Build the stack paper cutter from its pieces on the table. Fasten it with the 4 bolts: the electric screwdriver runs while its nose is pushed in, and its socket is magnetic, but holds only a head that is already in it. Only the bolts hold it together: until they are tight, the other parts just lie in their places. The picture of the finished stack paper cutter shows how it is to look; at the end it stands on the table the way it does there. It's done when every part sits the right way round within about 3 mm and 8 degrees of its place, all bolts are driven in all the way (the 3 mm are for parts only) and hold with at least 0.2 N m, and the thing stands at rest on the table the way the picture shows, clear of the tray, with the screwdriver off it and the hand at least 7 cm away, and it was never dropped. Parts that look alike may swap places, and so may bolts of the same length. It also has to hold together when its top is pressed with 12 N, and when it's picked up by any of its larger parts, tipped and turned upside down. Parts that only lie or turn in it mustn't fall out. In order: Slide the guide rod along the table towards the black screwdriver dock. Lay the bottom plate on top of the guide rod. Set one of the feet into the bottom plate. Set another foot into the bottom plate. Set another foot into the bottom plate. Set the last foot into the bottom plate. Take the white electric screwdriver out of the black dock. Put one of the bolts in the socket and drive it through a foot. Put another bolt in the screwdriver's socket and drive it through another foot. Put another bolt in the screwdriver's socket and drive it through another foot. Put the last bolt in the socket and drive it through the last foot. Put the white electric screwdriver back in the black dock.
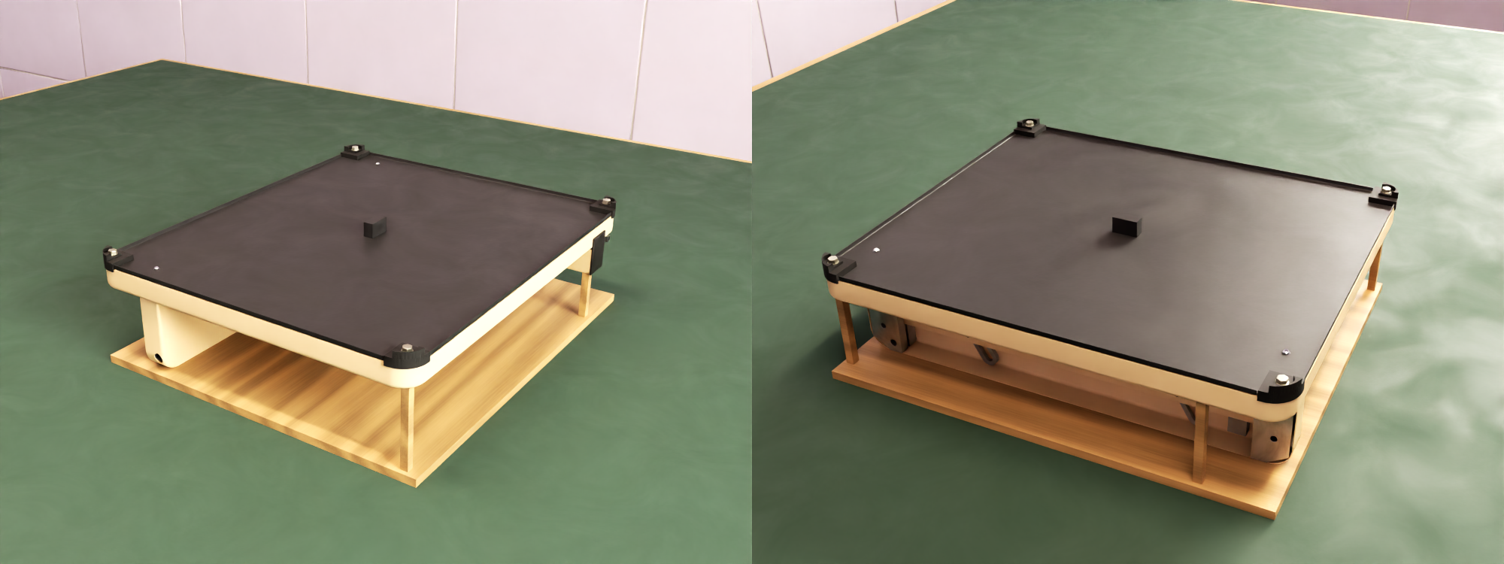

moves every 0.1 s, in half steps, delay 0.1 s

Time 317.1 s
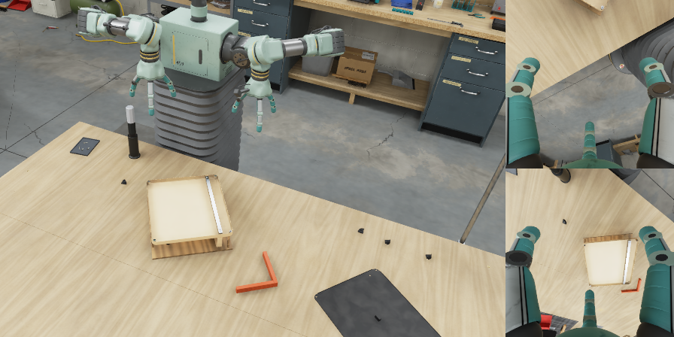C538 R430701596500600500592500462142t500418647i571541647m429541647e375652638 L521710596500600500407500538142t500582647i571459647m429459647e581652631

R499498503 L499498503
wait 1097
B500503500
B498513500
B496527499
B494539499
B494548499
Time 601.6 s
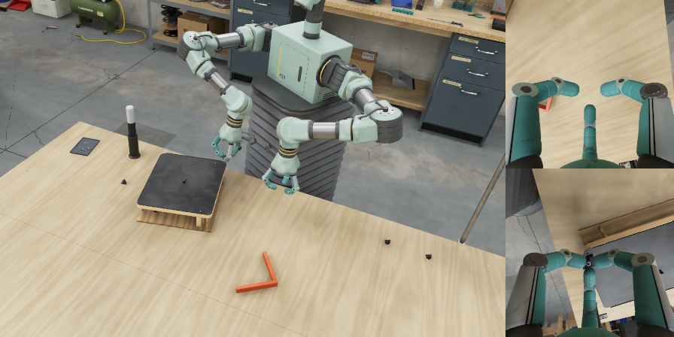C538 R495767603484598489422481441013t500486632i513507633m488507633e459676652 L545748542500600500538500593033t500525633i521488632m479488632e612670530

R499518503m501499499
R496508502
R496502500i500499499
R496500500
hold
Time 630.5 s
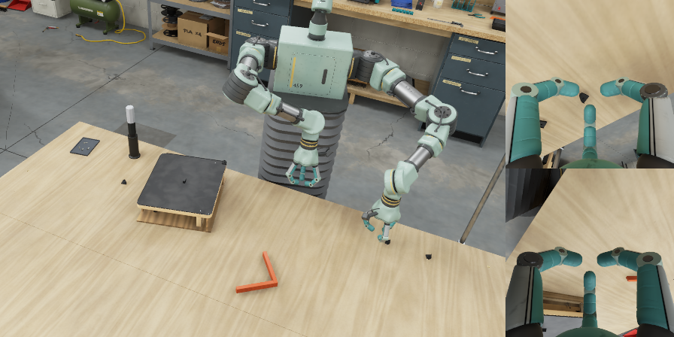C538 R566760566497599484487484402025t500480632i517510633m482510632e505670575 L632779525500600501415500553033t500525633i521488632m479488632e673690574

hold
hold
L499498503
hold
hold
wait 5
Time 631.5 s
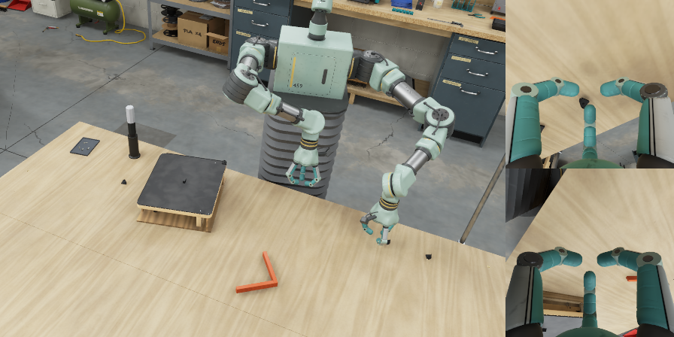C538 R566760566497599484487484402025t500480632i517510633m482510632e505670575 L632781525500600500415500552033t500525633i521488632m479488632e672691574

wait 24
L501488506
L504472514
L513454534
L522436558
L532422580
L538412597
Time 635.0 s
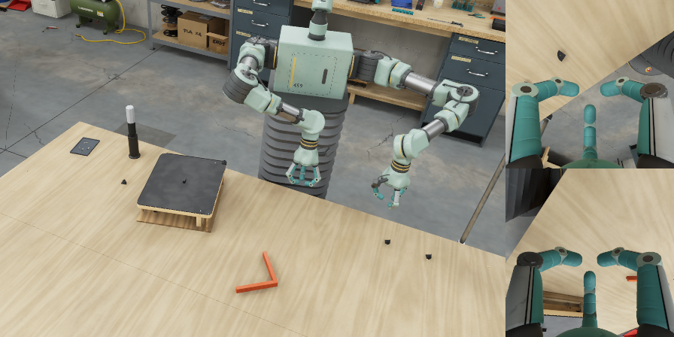C538 R566760566497599484487484402025t500480632i517510633m482510632e505670575 L642756551500600500415500552033t500525633i521488632m479488632e695676592

L526440572
L517458547
hold
hold
hold
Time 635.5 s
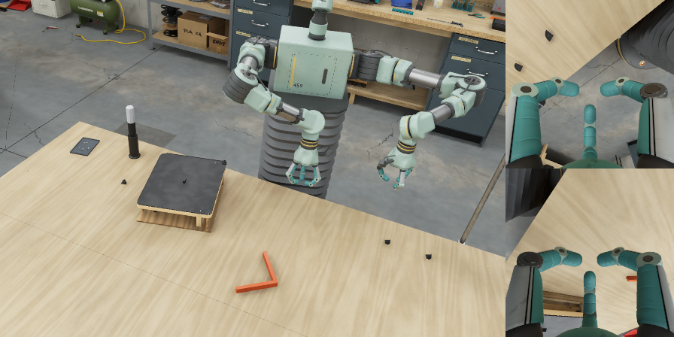C538 R566760566497599484487484402025t500480632i517510633m482510632e504670575 L646748560500600500415499552033t500525633i521488632m479488632e701673600

hold
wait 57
L499494503
L497484499500502500500
L495476489500506500500
L495494469500516500500
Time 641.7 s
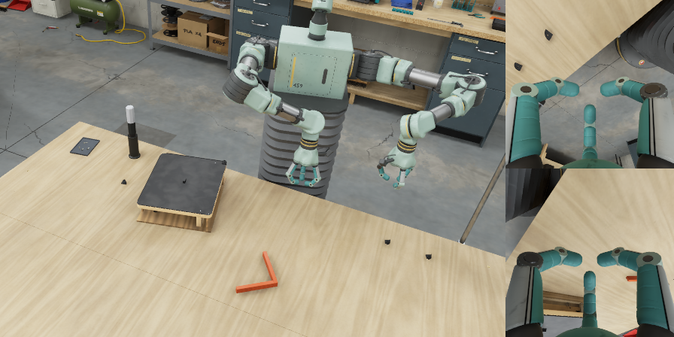C538 R566760566497599484487484402025t500480632i517510633m482510632e504670575 L646746560500600501415499553033t500525633i521488632m479488632e701672600

L494524448499524498500
L493556428499528498500
L494580415497530499500e450526439
L494592410498532501500
L495598408498532501500
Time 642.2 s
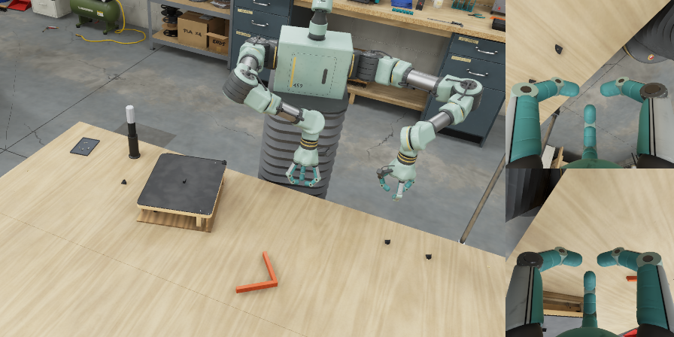C538 R566760566497599484487484402025t500480632i517510633m482510632e504671575 L645756547500600501425500567033t500525633i521488632m479488632e694675591

L492598411498532501500
L490596416497532499500
L490590430497528499500
L491580447497524499500
L494566463497518499500
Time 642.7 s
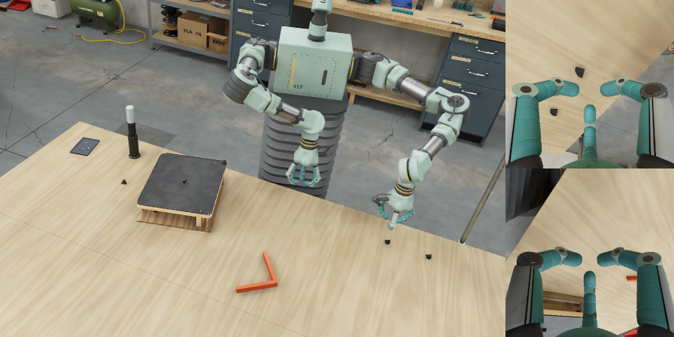C538 R566760566497599484487484402025t500480632i517510633m482510632e504670576 L644774531500600501440500580033t500525633i521488632m479488632e683684581

L496552478
L499532489498506501500
L498516496
hold
hold
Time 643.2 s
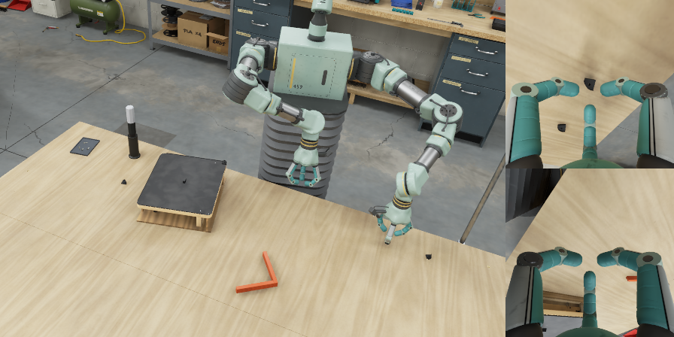C538 R566760566497599484487484402025t500480632i517510633m482510632e504670576 L643782528500600500444500583033t500525633i521488632m479488632e680689578

hold
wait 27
L499504503
L502514504
L504528505500502500500
L504538505
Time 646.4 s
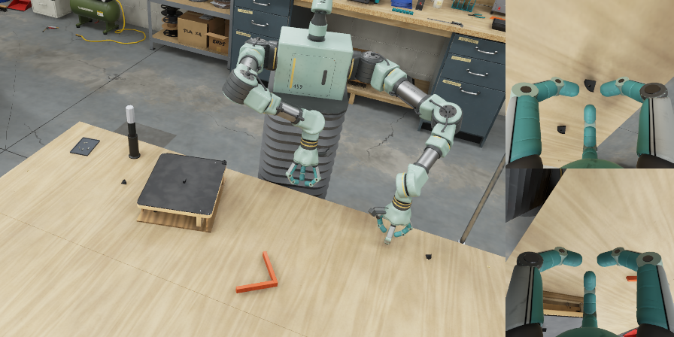C538 R566760566497599484487484402025t500480632i517510633m482510632e504670576 L644784528500600500444500583033t500525633i521488632m479488632e680690578

L503540505499502498500
L500538504
L498528505
hold
hold
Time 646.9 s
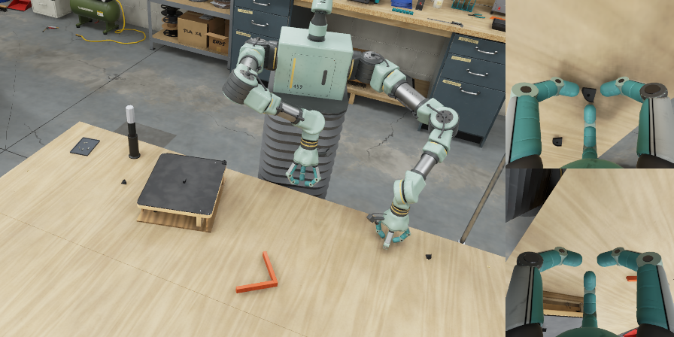C538 R566760566497599484487484402025t500480632i517510633m482510632e504671576 L644791528500600500445500583033t500525633i521488632m479488632e678694578

hold
Lt500494500i496502500m504502500
hold
Lt500494500i496502500
Lt500496500i496502500m504502500
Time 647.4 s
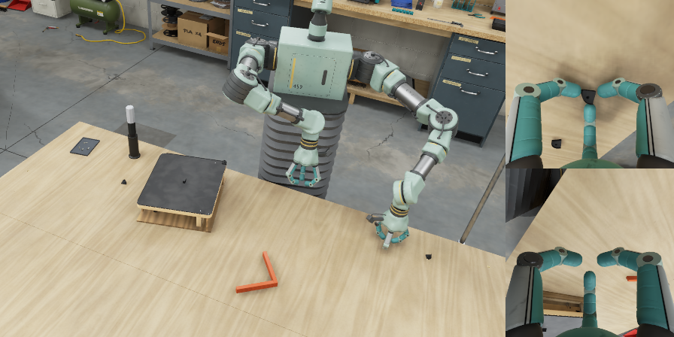C538 R566760566497599484487484402025t500480632i517510633m482510632e504670576 L644791528500600500445500583024t500519632i518490632m482490632e678694578

Lt500497500i496502500m504502500
Lt500497500i496502500
Lt500502500i501500500
Lt500500498i498502498m502501498
Lt500497497i495503496m505503496
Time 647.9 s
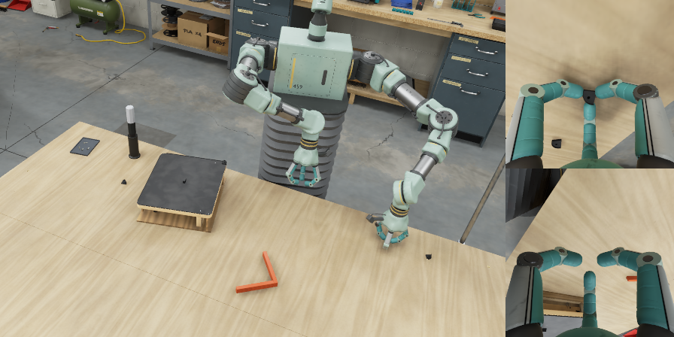C538 R566760566497599484487484402025t500480632i517510633m482510632e504671576 L644791528500600500445500583020t500518632i516491633m485491632e678694578

Lt500495497i492504495m507504495
Lm506503497
Li494504497
hold
hold
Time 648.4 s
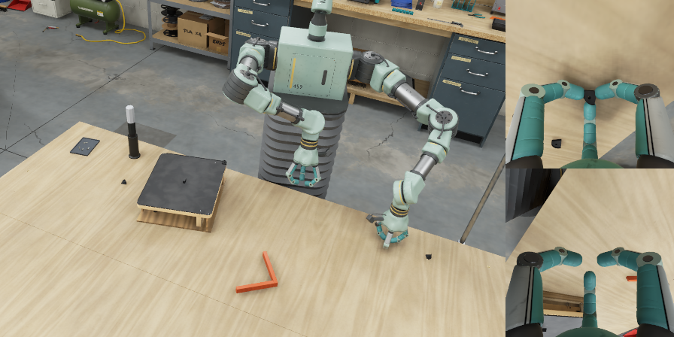C538 R566760566497599484487484402025t500480632i517510633m482510632e504671576 L644791528500600500445500583017t500517632i514492631m486492631e678694578

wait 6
Li495504497
L498490501
L500482500t500495497
L500466500
L498452501m504503498
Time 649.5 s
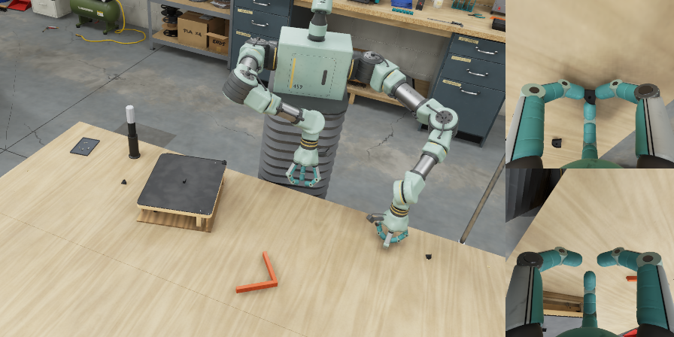C538 R566760566497599484487484402025t500480632i517510633m482510632e504671576 L644790528500600500445500583016t500517632i515492631m487492631e679693578

L498448501
L497450503
L499462503i495503498
L499476503
hold
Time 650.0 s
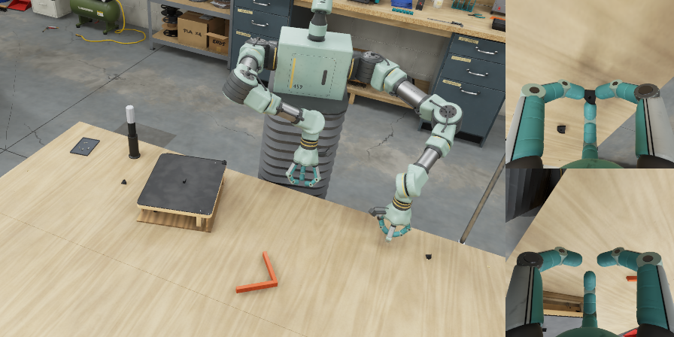C538 R566760566497599484487484402025t500480632i517510633m482510632e504670576 L644782528500600499445501583016t500517632i514492631m486493631e680689579

hold
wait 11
Lm504502498
Li496504498
hold
hold
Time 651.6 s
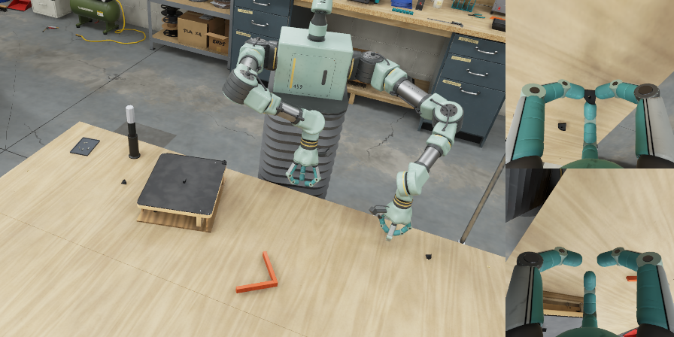C538 R566760566497599484487484402025t500480632i517510633m482510632e504670576 L644781528500600500445500583017t500517632i515492632m486493631e680688579

Lt500494496
Li495503497
hold
hold
hold
hold
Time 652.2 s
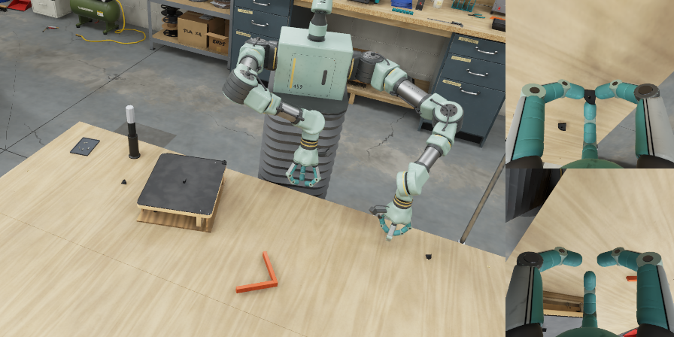C538 R566760566497599484487484402025t500480632i517510633m482510632e504670576 L644781528500600500445500583016t500517632i514492632m486493631e680688579

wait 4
Li496504498
hold
hold
Li496504497
hold
hold
